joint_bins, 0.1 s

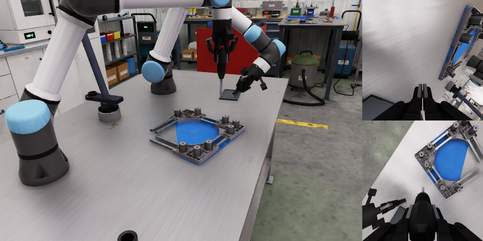R joints 46 33 59 92 90 98, 471 193 1028, 1 0 -100, -79 -61 -1, 34. L joints -14 26 102 84 71 -40, 511 320 833, -55 -47 -69, -10 -78 62, 2. Camera 791 -895 1283, -39 81 -43, 91 41 -4

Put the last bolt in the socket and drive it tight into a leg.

129 133 121 126 128 129 73 129 134 122 119 124 145 0
